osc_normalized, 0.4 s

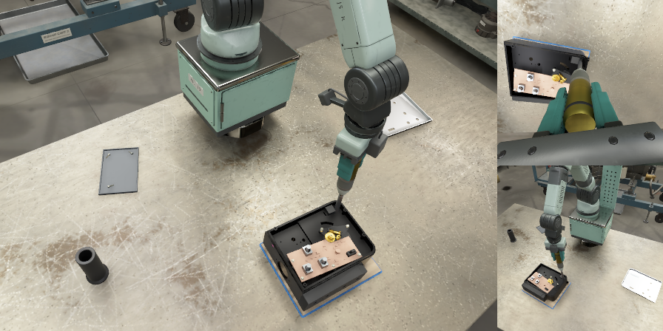R 435 -20 238, 6 10 -99, -26 96 8, 33. Camera 662 -489 829, -46 40 -80, 57 82 8

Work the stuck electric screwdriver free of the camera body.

[-0.003, 0.000, -0.003, 0.000, 0.000, 0.000, 1.00]
